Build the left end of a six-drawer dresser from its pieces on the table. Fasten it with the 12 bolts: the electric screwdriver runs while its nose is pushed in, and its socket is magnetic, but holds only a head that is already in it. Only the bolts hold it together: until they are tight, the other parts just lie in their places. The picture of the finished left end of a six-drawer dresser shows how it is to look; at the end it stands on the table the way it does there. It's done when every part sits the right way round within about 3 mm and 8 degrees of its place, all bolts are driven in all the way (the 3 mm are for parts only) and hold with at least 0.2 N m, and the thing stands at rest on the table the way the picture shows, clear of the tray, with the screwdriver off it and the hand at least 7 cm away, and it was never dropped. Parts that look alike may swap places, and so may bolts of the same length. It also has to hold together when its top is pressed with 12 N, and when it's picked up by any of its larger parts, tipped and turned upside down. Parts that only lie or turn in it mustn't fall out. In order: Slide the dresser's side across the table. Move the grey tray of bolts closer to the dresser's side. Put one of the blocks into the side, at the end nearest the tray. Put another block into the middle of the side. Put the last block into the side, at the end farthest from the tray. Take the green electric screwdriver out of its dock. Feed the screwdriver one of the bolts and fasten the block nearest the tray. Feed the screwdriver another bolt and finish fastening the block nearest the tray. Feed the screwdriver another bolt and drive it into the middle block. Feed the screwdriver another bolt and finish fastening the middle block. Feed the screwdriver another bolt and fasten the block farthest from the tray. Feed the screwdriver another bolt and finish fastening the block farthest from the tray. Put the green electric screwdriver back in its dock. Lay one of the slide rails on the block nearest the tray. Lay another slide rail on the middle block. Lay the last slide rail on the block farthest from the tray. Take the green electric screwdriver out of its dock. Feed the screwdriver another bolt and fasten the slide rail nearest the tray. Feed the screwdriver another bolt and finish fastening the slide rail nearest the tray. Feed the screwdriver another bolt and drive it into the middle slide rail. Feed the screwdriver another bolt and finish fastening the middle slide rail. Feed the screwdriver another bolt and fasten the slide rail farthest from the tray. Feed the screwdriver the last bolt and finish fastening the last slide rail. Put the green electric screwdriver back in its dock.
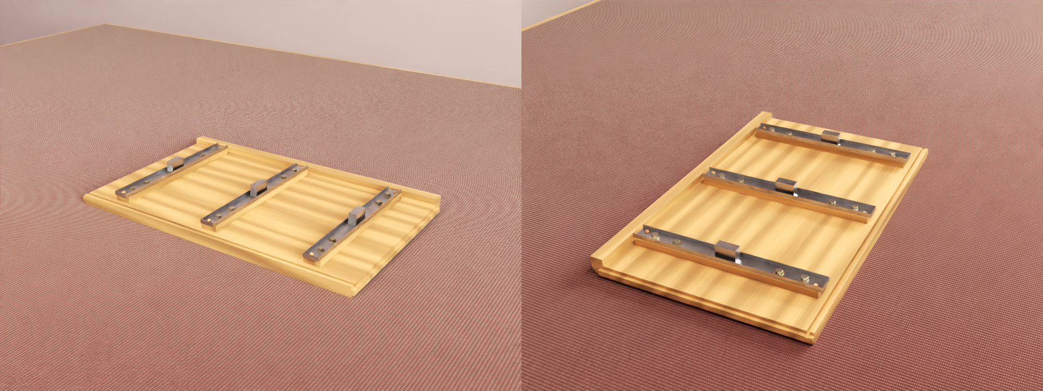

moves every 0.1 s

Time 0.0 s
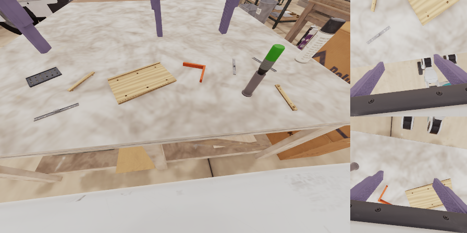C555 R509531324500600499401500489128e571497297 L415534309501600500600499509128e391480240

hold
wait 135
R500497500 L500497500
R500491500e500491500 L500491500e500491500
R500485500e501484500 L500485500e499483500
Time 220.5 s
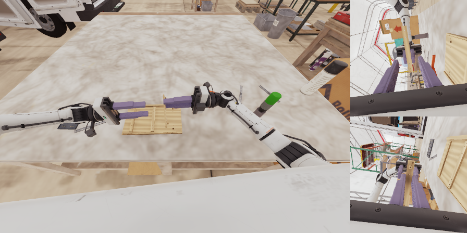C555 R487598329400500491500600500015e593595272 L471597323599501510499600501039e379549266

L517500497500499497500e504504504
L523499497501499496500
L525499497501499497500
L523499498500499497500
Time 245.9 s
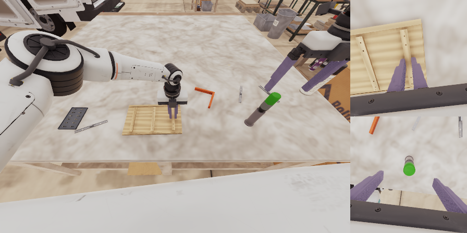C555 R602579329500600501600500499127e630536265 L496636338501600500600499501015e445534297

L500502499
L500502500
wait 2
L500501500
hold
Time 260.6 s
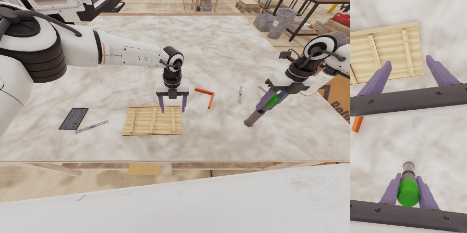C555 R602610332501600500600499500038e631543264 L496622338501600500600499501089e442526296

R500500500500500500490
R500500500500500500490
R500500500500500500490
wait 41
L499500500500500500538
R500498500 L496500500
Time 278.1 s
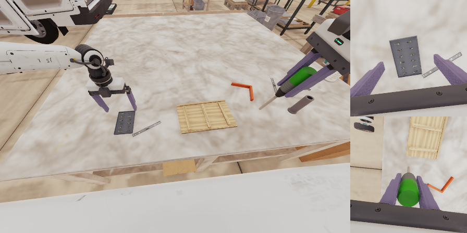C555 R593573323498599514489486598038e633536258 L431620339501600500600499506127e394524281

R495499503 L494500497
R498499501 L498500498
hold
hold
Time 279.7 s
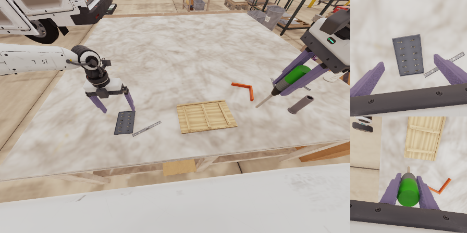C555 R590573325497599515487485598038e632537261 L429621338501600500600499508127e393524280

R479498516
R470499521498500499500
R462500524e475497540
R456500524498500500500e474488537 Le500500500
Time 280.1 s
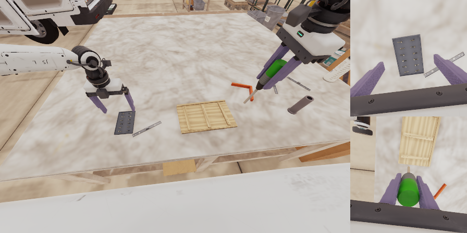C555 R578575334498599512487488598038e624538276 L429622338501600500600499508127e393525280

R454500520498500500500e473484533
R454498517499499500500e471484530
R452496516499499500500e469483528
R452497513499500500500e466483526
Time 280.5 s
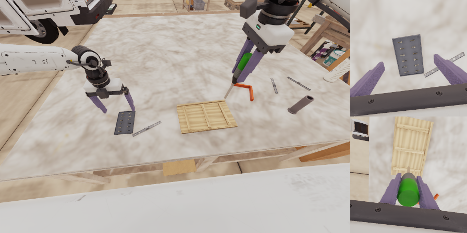C555 R557574342499600508486492599038e610530291 L429621338501600500600499508127e393524280

R451498511499500500500
R451499509498500501500
R451499506e462493520
R451501503499500500500
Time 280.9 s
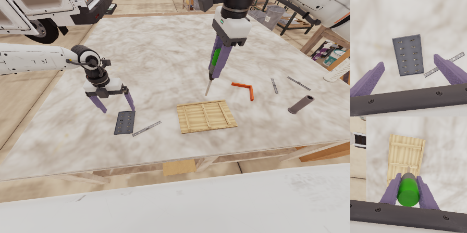C555 R535573346498600505487495599038e593525301 L429620338501600500600499507127e393524280

R449500500499500500500
R448499497499500500500
R449498495499499500500
R453498494499499500500
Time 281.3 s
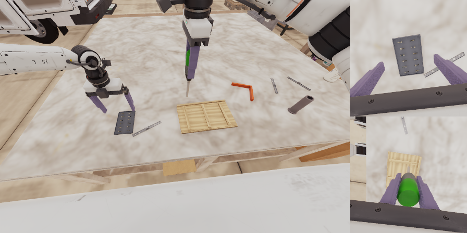C555 R512573346499600502486498599038e574524307 L429621338501600500600499508127e393524280

R460499494499500500500
R470499495
R480499496500500501500
R489499498
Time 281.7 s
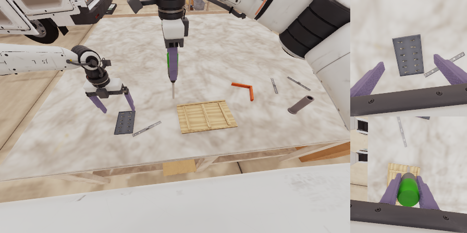C555 R498573343499600501486499599038e561523308 L429621338501600500600499508127e393524280

hold
hold
hold
hold
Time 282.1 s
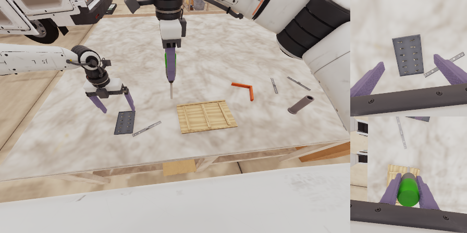C555 R497573343499600501486499599038e560523308 L429621338501600500600499508127e393524280

hold
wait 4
R500498500499500500500
hold
hold
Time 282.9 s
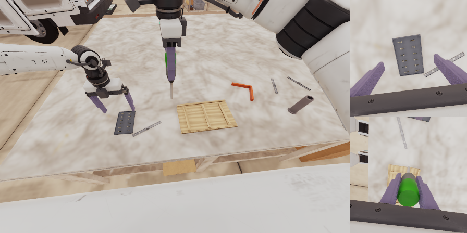C555 R497573343499600500486500599038e560523308 L429621338501600500600499508127e393524280

hold
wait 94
L500500500500498500460
L499501500500495500460
L499503501500490500460
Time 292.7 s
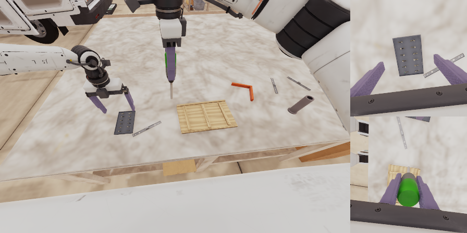C555 R497573343499600500486500599038e560523308 L429621338501600500599499511127e393524280

L498505502500483500500
L498507502500477500460
L498508503500471500460
L497509504500467500460
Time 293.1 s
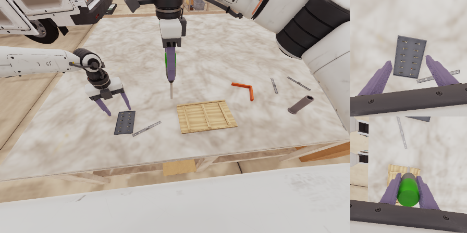C555 R497573343499600500486500599038e560523308 L429624339501600500590499545079e394526281

L497510504500466500460
L497510504501465500460e500509502
L497510504501465500470
L496509504500465500500
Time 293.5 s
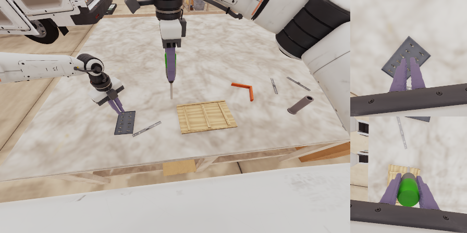C555 R497574343499600500486500599038e560523308 L428629340500600501554499584009e395530282

L497509504500465500500
L498508504501468500500
L499508503500473500500
L499506502500480500500
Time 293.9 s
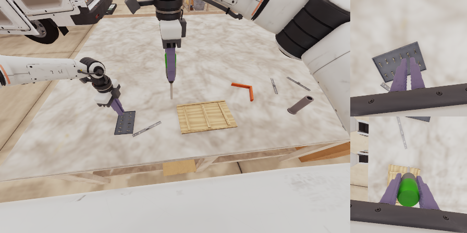C555 R497574343499600500486500599038e560523308 L427633342500600501508499600009e396532283

L498504501500487500500
L499502500501492500500
hold
hold
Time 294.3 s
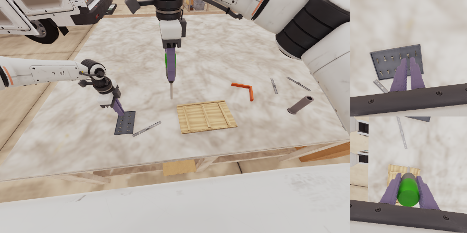C555 R497574343499600500486500599038e560523308 L427634342500600501494499600009e396532283

hold
hold
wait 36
L502502500
L504505501499501500500
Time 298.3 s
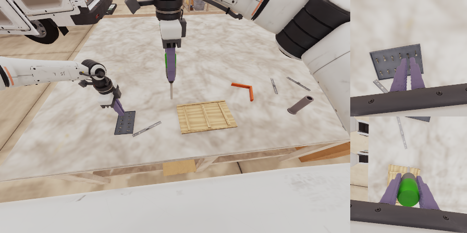C555 R497574343499600500486500599038e560523308 L428634342500600501494499600009e396532283

L508510501499503500500
L511513501500504500500
L510513501501503500500
L506511500500502500500
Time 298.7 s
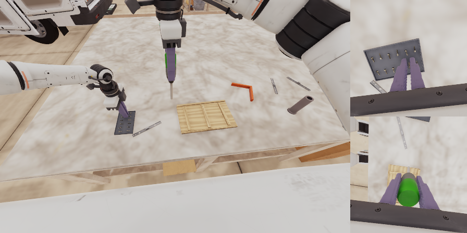C555 R497574343499600500486500599038e560523308 L432640342500600501499499600009e400535286

L503509500500501500500
L501506501
L500505500
hold
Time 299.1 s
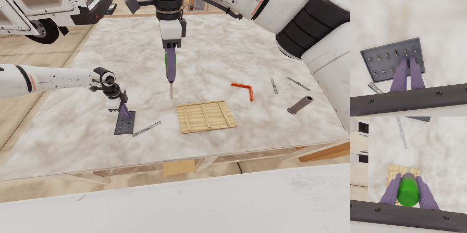C555 R497574343499600500486500599038e560523308 L432643343500600501500499600009e401538286

L500501500
L500500500500500500491
hold
hold
hold
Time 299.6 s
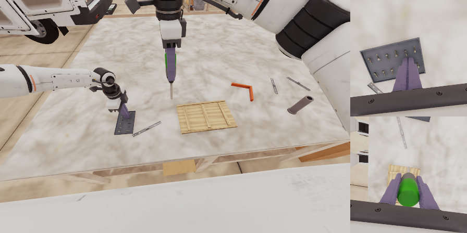C555 R497574343499600500486500599038e560523308 L432643343500600501500499600002e401538286

hold
hold
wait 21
L500497499
L500494499
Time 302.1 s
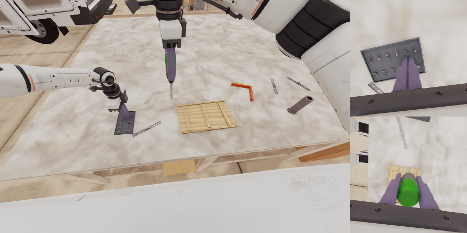C555 R497574343499600500486500599038e560523308 L432642342500600501500499600002e401537286

L504491499501499497500e497492498
L511488499501499493500
L520486500502498487500
L530486499504496481500
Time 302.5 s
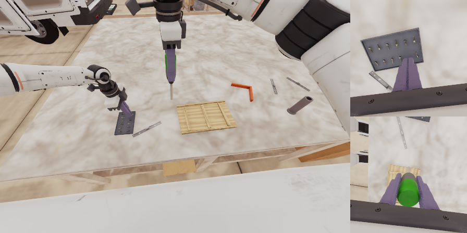C555 R497574343499600500486500599038e560523308 L439637342515599504497497600002e397536284

L538487498505495474500
L545488498506494468500
L549487498507494465500
L550485499507493465500
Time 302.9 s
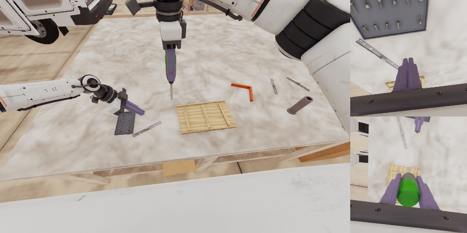C555 R497574343499600500486500599038e560523308 L459631341557580515485492599002e386545275

L549483500507493465500
L548482501508493465500
L545481501508493465500
L543480500507494466500
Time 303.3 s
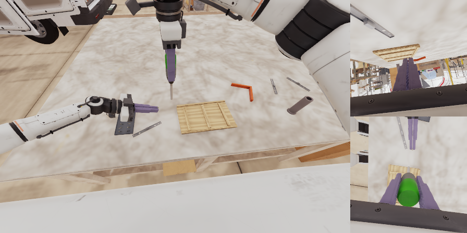C555 R497574343499600500486500599038e560523308 L480623341587539529471494596002e384566264

L538482500506494471500e517553482
L533484500505495477500
L525486501503496484500
L517489502502497490500
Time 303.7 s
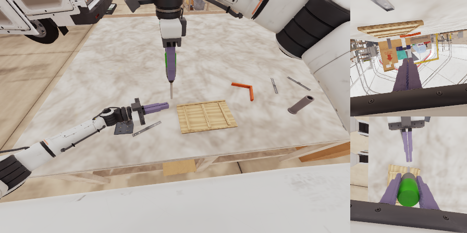C555 R497573343499600500486500599038e560523308 L493615342593509537463498593002e392583259

L510493501
L505497501
L502499500
hold
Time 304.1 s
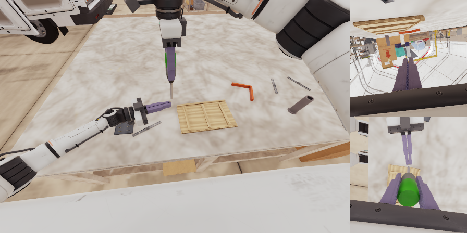C555 R497573343499600500486500599038e560523308 L495613342593507537463499593002e394585258

hold
L500500500
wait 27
L500499500500500500509
L502497500
L503494500
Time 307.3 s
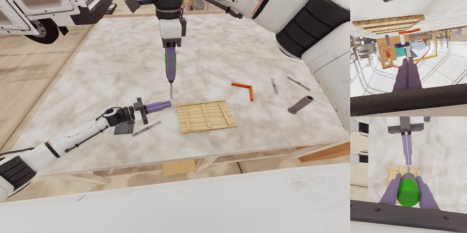C555 R497573343499600500486500599038e560523308 L495613342593507537463499593002e394585259

L504492500
L504492500
L502493500
L500493499
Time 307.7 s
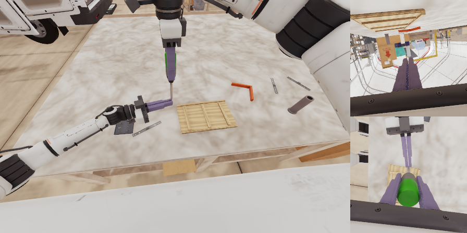C555 R497573343499600500486500599038e560523308 L497610342593507537463499593002e393584259

L500493499
L500493500
L500492500
L500491500500501499509
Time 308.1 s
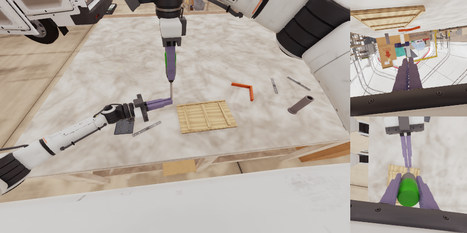C555 R497573343499600500486500599038e560523308 L497607342592508537463499593002e391582260

L501493499
L501493500
hold
hold
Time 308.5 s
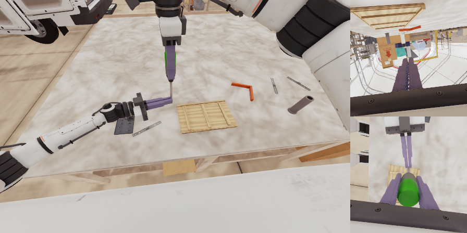C555 R497572343499600500486500599038e560522308 L497606342593509536463499593003e391581260

hold
hold
L500498499
L500498500501499499500
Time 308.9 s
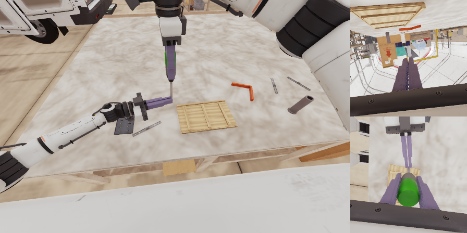C555 R497572343499600500486500599038e560522308 L497606342593508536463499593003e391581260

hold
hold
hold
hold
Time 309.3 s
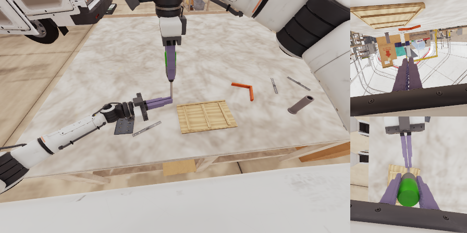C555 R497572343499600500486500599038e560522308 L497606342593508537463499593003e391581260

hold
hold
hold
hold
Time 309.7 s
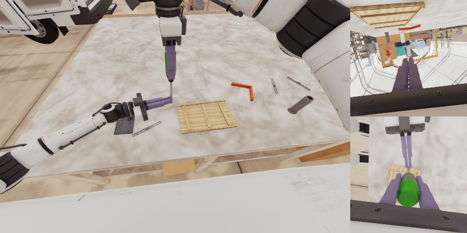C555 R497572343499600500486500599038e560522308 L497606342593508537463499593003e391582260

hold
hold
L500502500
L500505500
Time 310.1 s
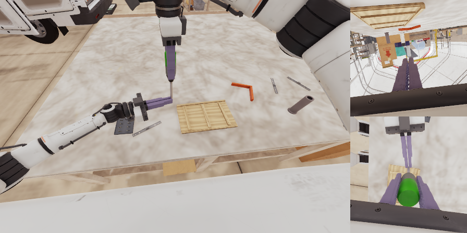C555 R497572343499600500486500599038e560522308 L497606342593508537463499593003e391582260

hold
L500502500500500500514
L500501500500500500507
hold
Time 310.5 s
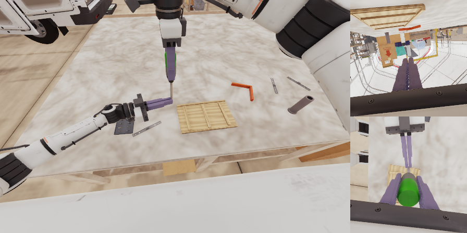C555 R497573343499600500486500599038e560523308 L497607342593507537463499593003e392583260

hold
hold
hold
hold
L500503500
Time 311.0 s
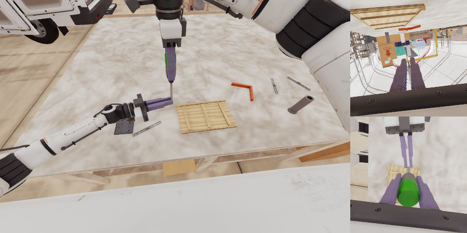C555 R497573343499600500486500599038e560523308 L497607342593507537463499593009e392583260

L500507500
L500510499
L500512499
L500510499
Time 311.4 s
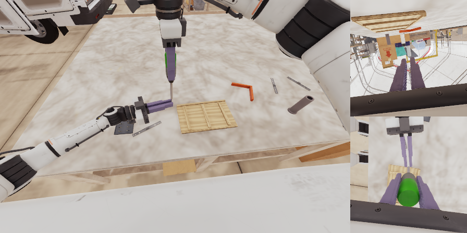C555 R497573343499600500486500599038e560523308 L497612342593507537463499593009e394585259

L500506500
L500502500
L500501500
hold
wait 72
